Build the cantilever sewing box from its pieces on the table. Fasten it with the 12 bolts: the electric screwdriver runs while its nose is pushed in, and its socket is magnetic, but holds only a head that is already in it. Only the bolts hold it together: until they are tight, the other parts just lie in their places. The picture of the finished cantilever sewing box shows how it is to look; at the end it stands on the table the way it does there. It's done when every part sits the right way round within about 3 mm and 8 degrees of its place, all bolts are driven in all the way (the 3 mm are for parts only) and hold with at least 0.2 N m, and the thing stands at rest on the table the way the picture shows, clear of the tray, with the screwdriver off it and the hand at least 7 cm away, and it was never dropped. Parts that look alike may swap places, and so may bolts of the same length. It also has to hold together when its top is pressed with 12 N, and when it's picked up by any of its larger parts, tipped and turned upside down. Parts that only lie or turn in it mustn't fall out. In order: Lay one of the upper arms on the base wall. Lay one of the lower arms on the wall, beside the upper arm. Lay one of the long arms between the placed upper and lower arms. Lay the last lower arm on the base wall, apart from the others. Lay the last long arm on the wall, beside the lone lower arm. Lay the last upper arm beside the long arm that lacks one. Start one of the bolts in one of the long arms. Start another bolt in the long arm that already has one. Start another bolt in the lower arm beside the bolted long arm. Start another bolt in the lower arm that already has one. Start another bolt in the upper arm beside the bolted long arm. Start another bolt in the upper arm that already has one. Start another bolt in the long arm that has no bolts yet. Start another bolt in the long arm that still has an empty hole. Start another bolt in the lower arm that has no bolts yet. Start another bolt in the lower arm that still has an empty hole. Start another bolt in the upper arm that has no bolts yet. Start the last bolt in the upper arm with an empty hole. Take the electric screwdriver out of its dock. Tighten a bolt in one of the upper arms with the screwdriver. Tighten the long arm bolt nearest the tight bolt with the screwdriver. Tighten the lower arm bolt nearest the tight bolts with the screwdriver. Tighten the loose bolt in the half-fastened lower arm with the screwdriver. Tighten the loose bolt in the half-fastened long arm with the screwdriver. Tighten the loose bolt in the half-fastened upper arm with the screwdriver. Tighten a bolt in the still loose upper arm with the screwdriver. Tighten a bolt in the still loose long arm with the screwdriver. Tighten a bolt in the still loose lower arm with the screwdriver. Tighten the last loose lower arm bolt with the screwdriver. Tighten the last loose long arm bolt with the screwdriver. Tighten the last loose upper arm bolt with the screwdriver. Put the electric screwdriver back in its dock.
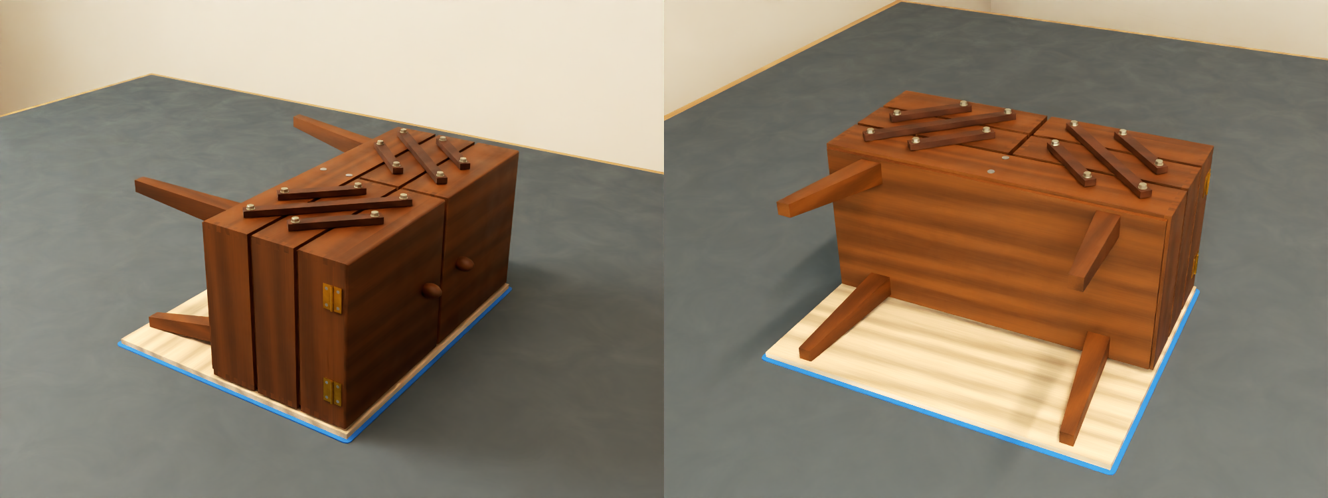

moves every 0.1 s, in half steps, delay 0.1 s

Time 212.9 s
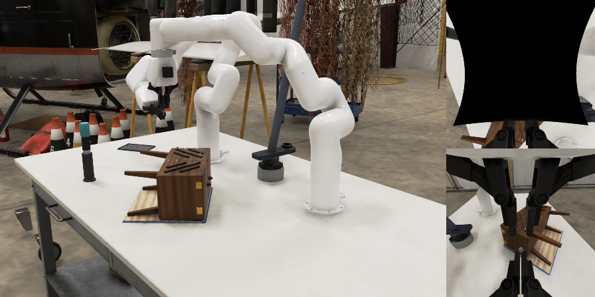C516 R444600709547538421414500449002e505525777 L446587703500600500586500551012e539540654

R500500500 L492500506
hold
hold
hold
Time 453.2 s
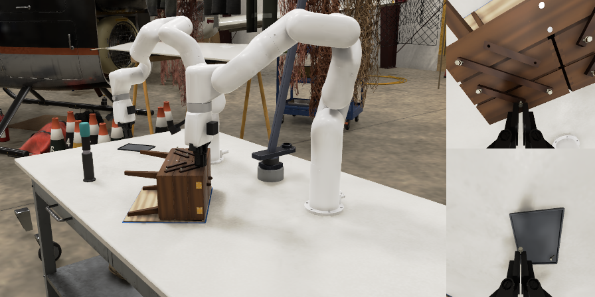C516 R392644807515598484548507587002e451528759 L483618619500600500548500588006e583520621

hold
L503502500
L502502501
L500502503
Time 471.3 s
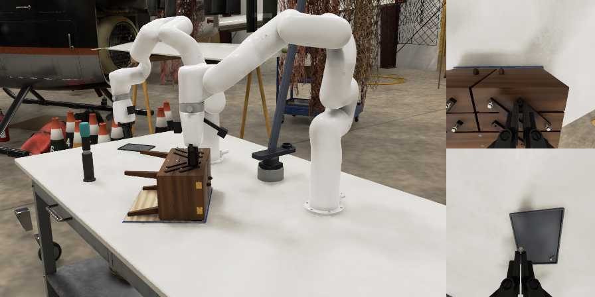C516 R392644807515597484548507587002e451528759 L477619621499600500483500401006e578520619

L510506510501616498500
L512506507501616498500
L513506506501614498500
L514506501500616500500
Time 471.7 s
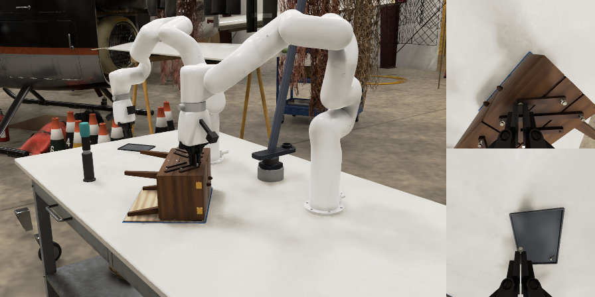C516 R392644807515597484548507587002e451528759 L479619623499600500416499446006e579521618

L513506500498618499500e506502479
L513506497500616497500
L512506494500614497500
L511504493500598500500
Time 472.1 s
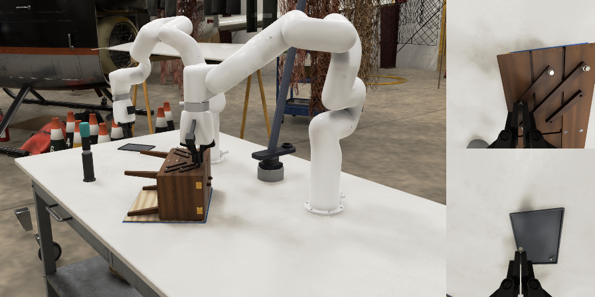C516 R392644807515597484548507587002e451528759 L481619624500600500404500528006e581521614

L507502495500560500500
L501498496498528499500
hold
L500496497
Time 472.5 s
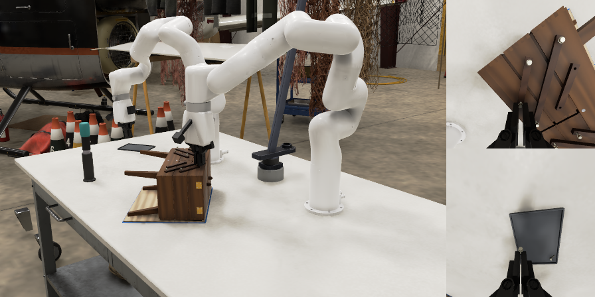C516 R392644807515598484548507587002e451528759 L482619623500600500422500563006e582522611

hold
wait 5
L500500497
L500504497500504500500
L503504497500524500500
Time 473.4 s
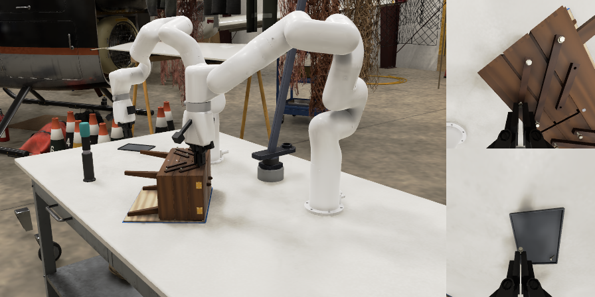C516 R392644807515598484548507587002e451528759 L482619623500600500422500563006e582522611

L504504495500546500500e501504486
L505504494500556500500
L504504493500556500500
L504504493500556500500
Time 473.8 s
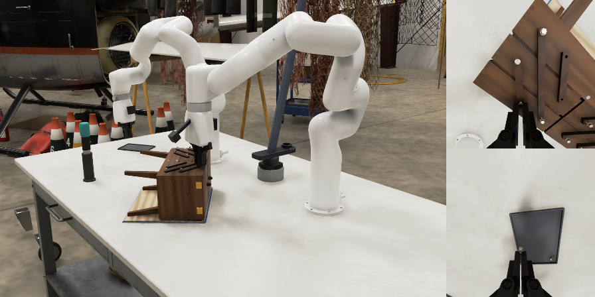C516 R392644807515597484548507587002e451528759 L483619623499600500442499582006e583522609

L502502494498552499514
L501502496498532499506
hold
hold
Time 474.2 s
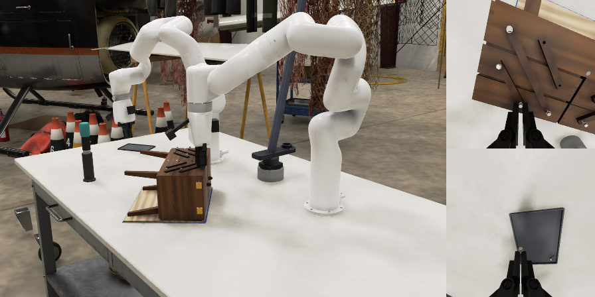C516 R392644807515598484548507587002e451528759 L484619622500600500473500596006e583523607

hold
hold
hold
hold
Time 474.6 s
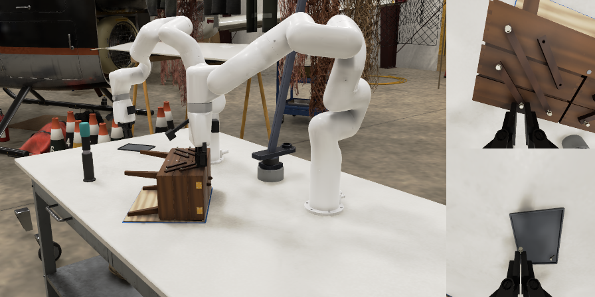C516 R392644807515598484548507587002e451528759 L484619621500600500474500596012e583523607

hold
hold
hold
hold
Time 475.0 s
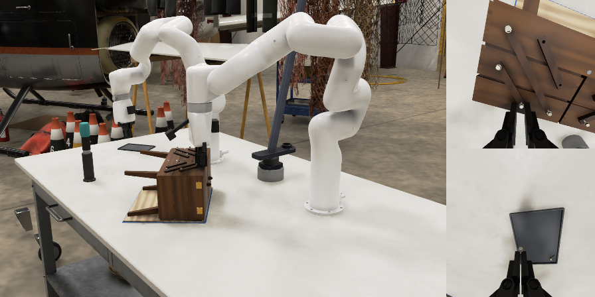C516 R392644807515598484548507587002e451528759 L484619621500600500474500596012e583523607

hold
hold
hold
hold
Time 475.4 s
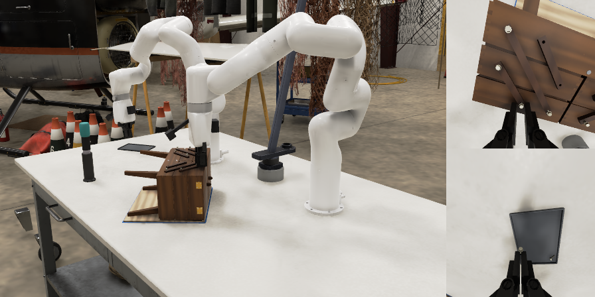C516 R392644807515598484548507587002e451528759 L484619621500600500474500596012e583523607

R498498499500498500500 L500498500
R495490493497492500500 L500488500500498500500
R490478484492484501500 L499474502500492500500
R484460469486472501500 L495468506500466500500
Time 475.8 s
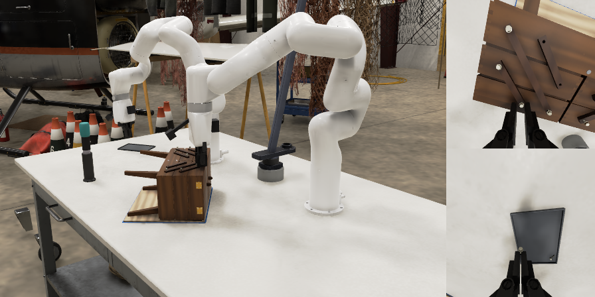C516 R391644807515597483546508588002e451528759 L484618621500600500473500596012e584523607

R481446454480460502500 L493470515500438500500
R480438440475450503500 L492476519500416500500e496496517
R486438429471444504500 L489478522500404500500
R494440425469444506500 L491482524500400500500
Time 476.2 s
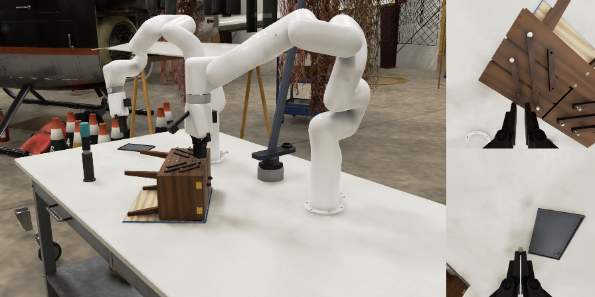C516 R388633798519595475521521596002e455526760 L482612624499600500438500578012e584522608

R499440422467444509500 L493482525501400498500
R507448418466446511500 L491482521500400500500
R513452420466448511500 L488484521500400500500
R522458420466448513500 L489484522500400500500
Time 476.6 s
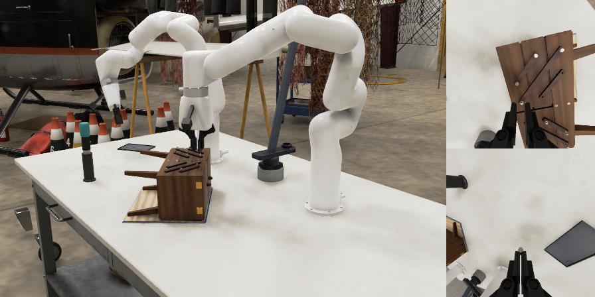C516 R387621782525590463481542589002e460524761 L480608629500600500401500517012e583521613

R528462422463448517500 L490482518500398500500e492498509
R534464427462450518500 L491482524500398500500
R538466431462452518500 L491482524500400500500
R546468431462452521500 L491482524500400500500
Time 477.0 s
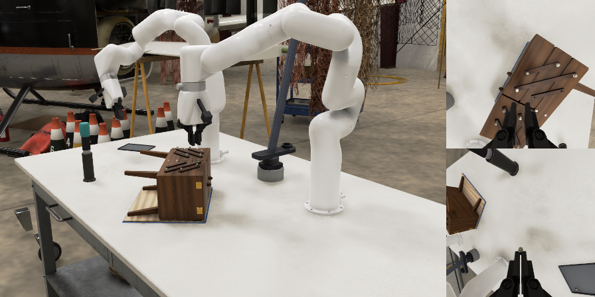C516 R393613766531582452446556562002e466522762 L478605633500600500416500446012e582521616

R550472432462454521500 L489482522500400500500
R556476435460456521500 L489482527500400500500
R560480436458458523500 L487480528500398500500
R562486440457460524500 L488482531500398500500
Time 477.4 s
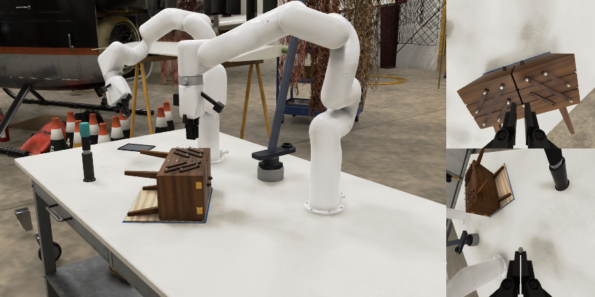C516 R403607752536573442422558523002e475521764 L476601638499600500473500404012e580520620

R564488441454462525500 L483480533502398501500
R565490445454466525500 L482480537500400500500
R567488443452468528500 L480480540500398500500
R565484442452470528500 L478482546500402500500
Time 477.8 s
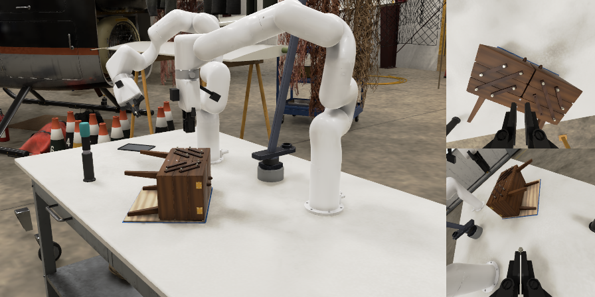C516 R417604739542559431411543483002e484520768 L473597645499600500546500411012e577520623

R569484438453472529500e546508529 L474482551500400500500
R567486436457476527500 L470480566500400500500
R567490433463482524500 L465478577500400500500
R559494434475490515500 L460480586500412500500
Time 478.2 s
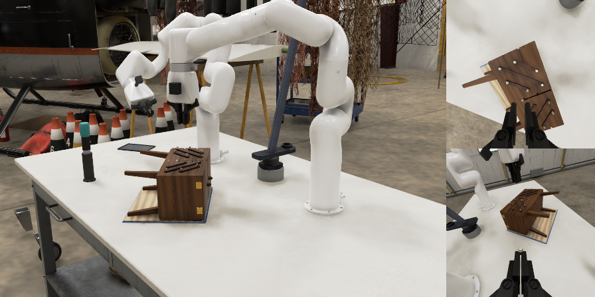C516 R431601726546544423412513454002e494522773 L467593657500600500593500464012e570521628

R548498438487496507500 L458482592500428500500
R539500446495498503500 L459486601500442500500e443522554
R527500457 L460488596500452500500
R516498471 L458488600500458500500
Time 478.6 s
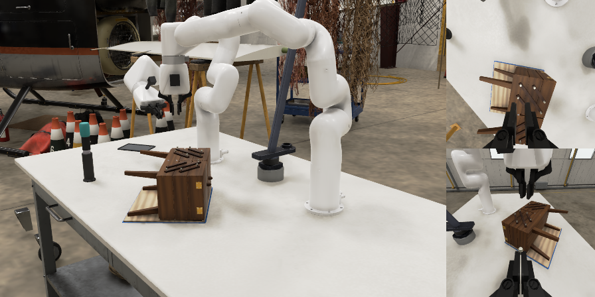C516 R442601713548537421414500448002e502524777 L459589676500600500598500519012e559524637

R508498484 L454488597500462500500
L459494588500468500500
L464496576502476501500
L470502556502486501500
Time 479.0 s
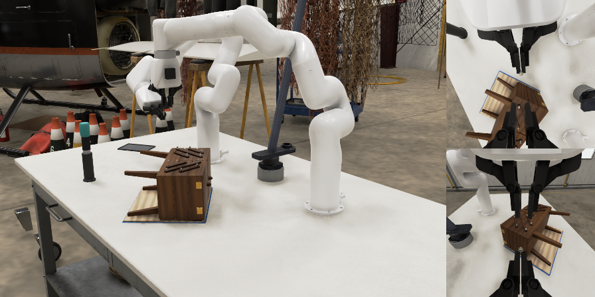C516 R444600709548538421414500449002e505525779 L450586696500600500589500545012e545534650

R500500500 L476506542
L483508525
L490506515
hold
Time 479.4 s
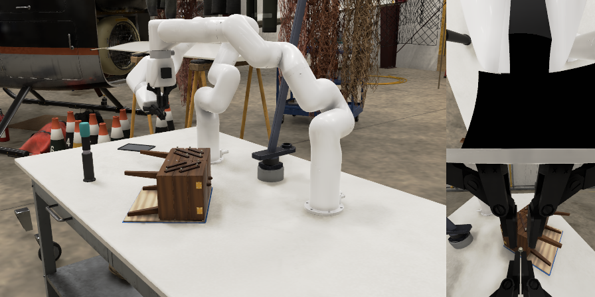C516 R444600709547538420414500449002e505526779 L445588705500600500586500551012e537542656

hold
L500500500
hold
hold
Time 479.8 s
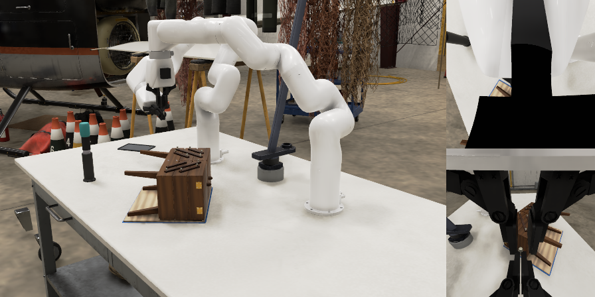C516 R444600709547538420414500449002e505526779 L445588706500600500586500551012e537543656

hold
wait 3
L503506497
L508512491
L511518486
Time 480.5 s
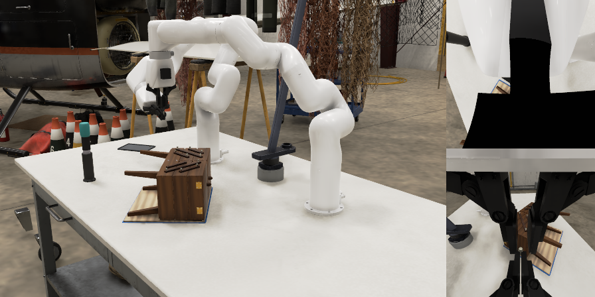C516 R444600709547538420414500449002e505526779 L445588706500600500586500551012e537542656

L511518486
L510518490
L508516494
L503512497
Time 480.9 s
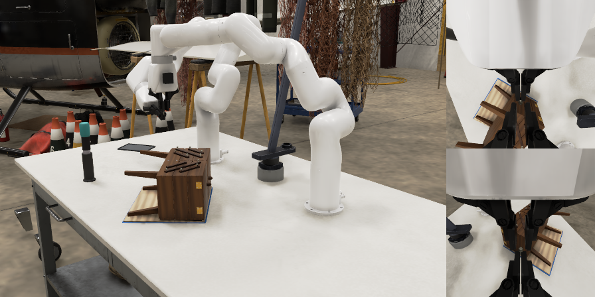C516 R444600709547538420414500449002e505525779 L447592703500600500586500551012e541538654

L498510499
L500508500
L501506498
L500500500
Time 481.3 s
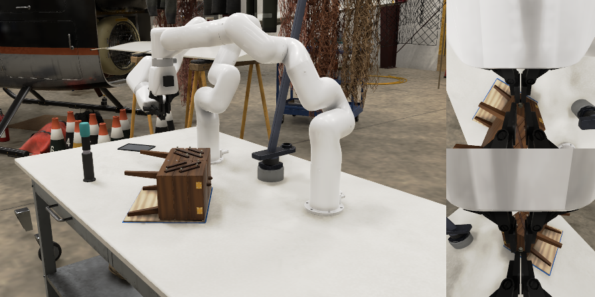C516 R444600709548538421414500449002e505526779 L447594703500600500586500551012e542537654

hold
L500502500500500500488
hold
hold
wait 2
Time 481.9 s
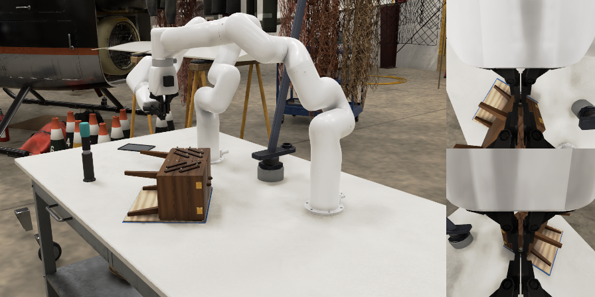C516 R444600709547538420414500449002e505526779 L447594703500600500586500551006e542537653

hold
hold
hold
hold
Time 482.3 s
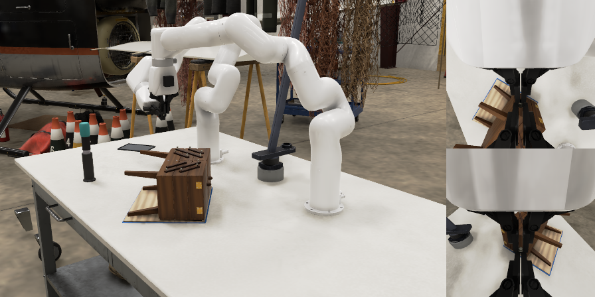C516 R444600709548538421414500449002e505526779 L447594703500600500586500551006e542537653

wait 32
R500500500500500500514
R500500500500500500503
R499500502
R493498512
R484498529
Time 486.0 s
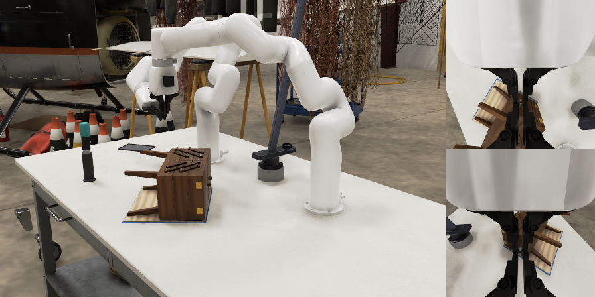C516 R444600709548538421414500449008e505525779 L448594703500600500586500551006e542537653

R472502550502500501500
R464508569506500502500 L500498497
R460518586516500505500 L507498485
R463530596526500509500 L514500467
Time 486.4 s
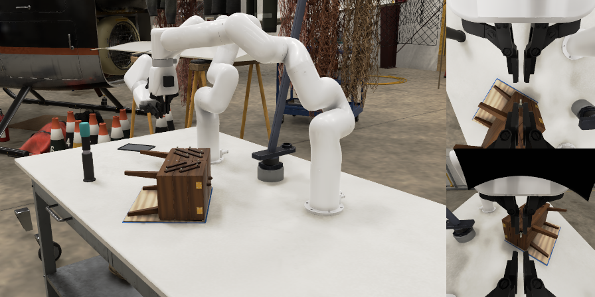C516 R439601718547540421414500449008e501524777 L448595703500600500586500551006e542537653

R470538597535500513500 L512502440
R475544601541500516500 L513506418
R476544602543500517500 L511508401
R476544602543500517500 L514508398
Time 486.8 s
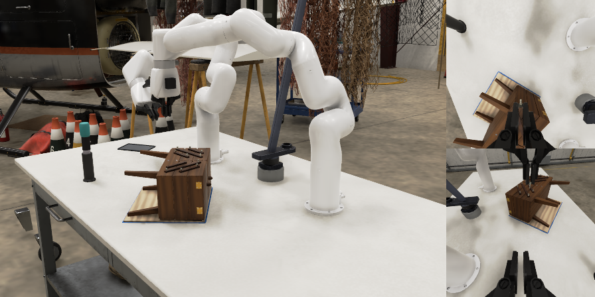C516 R432608739542560432413504450008e501523774 L450595691500600500586500551006e548531647

R475546601545500518500 L515508393500498500500
R475550603545502518500 L514506385498496499500
R478548603545502518500 L511504385500492500500
R479546604545502518500e517504495 L510508392500488500500
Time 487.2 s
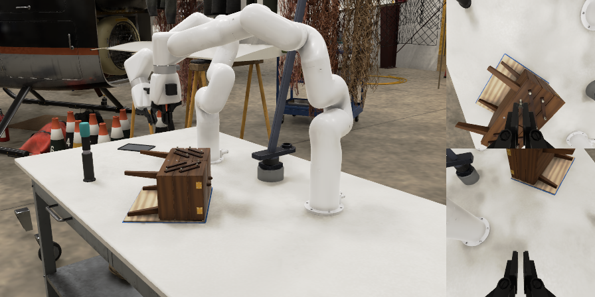C516 R427618761532582453412508453008e503523772 L453597668500600500585500552006e555526638

R477542605543502520500 L510512390500478500500
R474542605543502520500 L511520388498468499500
R472544604545502521500 L511528388498452499500
R473546602545502521500 L511534398500442500500
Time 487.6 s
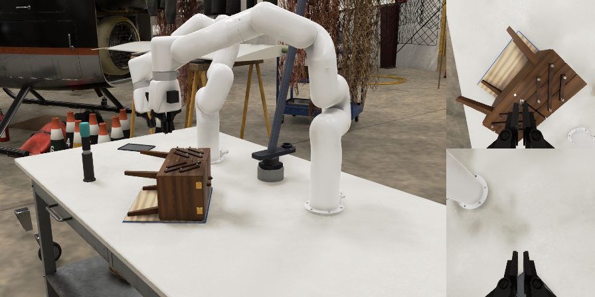C516 R422627783520596479410510458008e503523771 L455599645500600500576500565006e560523632

R475546603543504520500 L509538409500442500500
R476546596540504520500 L507534425499448502500
R477548582536502519500 L505536453500462500500
R483552566530500517500 L504538470500476500500
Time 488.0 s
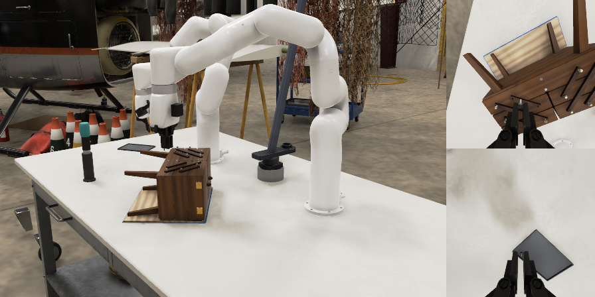C516 R417637804507600507407509463008e498522768 L457607626500600500545500589006e562523628

R488548537520500511500 L501530486500488500500
R496546515 L501518496
R497532503 L500506500
R500520500
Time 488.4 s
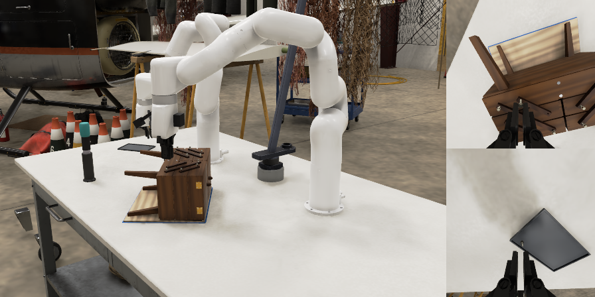C516 R414647813500598521407508465008e485520767 L458613622500600500534500594006e561523628

R498508499
hold
hold
hold
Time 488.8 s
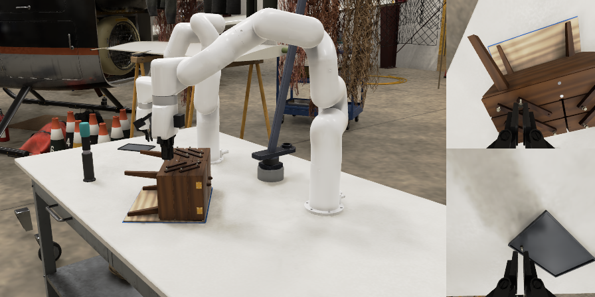C516 R415649813500598522407507465008e482520767 L458613622500600500534500594006e561523628

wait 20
R502502501499500502492 L503502500
R503504505494498501500 L507504498
R508508509488496498500 L512508494
R510510513481492498500 L513508493
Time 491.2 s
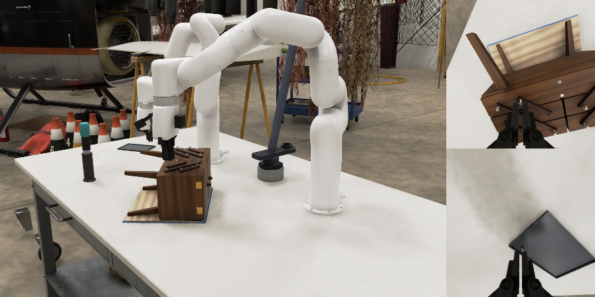C516 R415650814499598519407506464000e482520767 L459614621500600500534500594006e561523628

R516514513477492497500 L513510493
R513514513478492498500 L508510496
R508512509484494500500 L504510498
R505512507490496500500 L500508500
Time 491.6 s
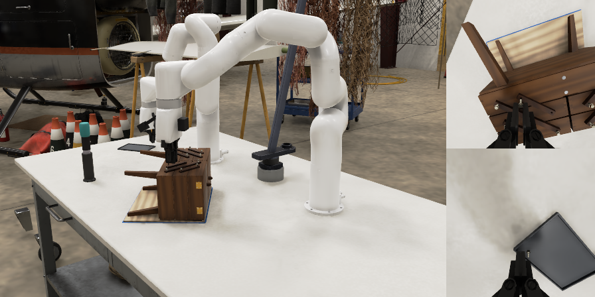C516 R418653816501600504409502458000e477521768 L461616620500600500534500594006e563522627

R502512504494498501500 L499506502
R502514501 L496502502
R502514501 L497500500
R498512499
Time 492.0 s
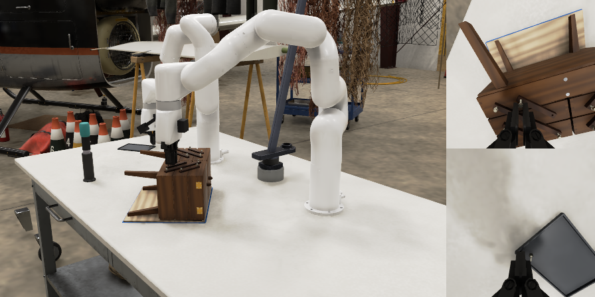C516 R418655817500600500410500457000e473522768 L460617620500600500534500594006e562522628

R495508496 L503500497
R491504495 L503500500
R487502494 L503500503
R485496493 L501502506
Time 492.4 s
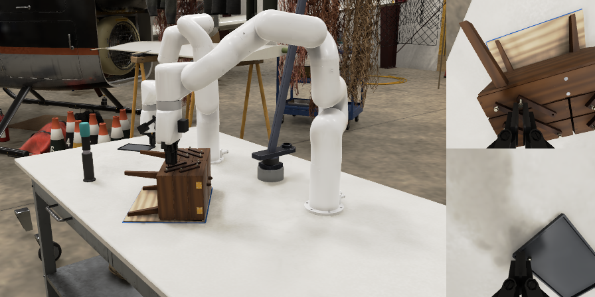C516 R417657817500600500410500457000e470522768 L461617620500600500534500594006e562522627

R486502491 L497502503
R487502494
R507500501 L501498498
hold
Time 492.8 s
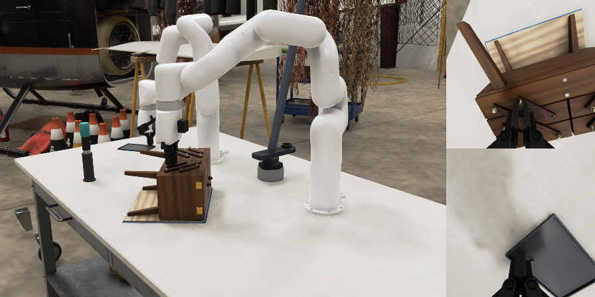C516 R415656816500600501410500457000e469522768 L461617621500600500534500594006e562523628

R507498501
hold
hold
hold
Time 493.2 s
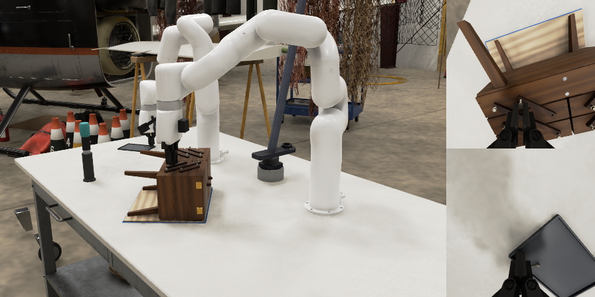C516 R416657816500600500410500457000e469522768 L461617621500600500534500594006e562522627

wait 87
R499500502500500500514
R497492500501504498509
R496482499503508497500 L501500498
R493480499507522495500 L500500500
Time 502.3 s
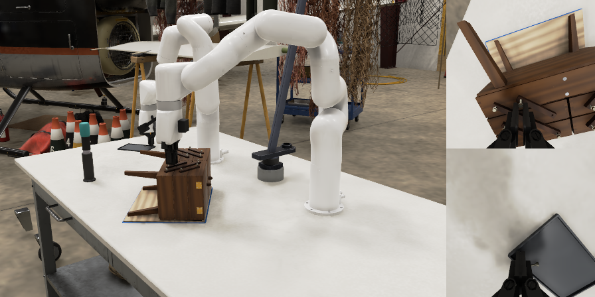C516 R416656816501600500409501458000e470522768 L461617621500600500534500594006e562522627

R490488497512538492500 L499502502
R485490496517548488500 L496502502
R482490493520554488500 L496502499
R482490493523556491500
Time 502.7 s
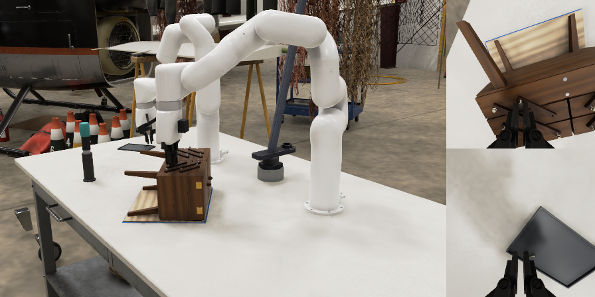C516 R413653815507599508402508481008e472522767 L461617621500600500534500594006e562523628

R482492490523556493500 L501502498
R482492490525554495500 L503502500
R482492490527552496500 L503504500
R482490493525548497500
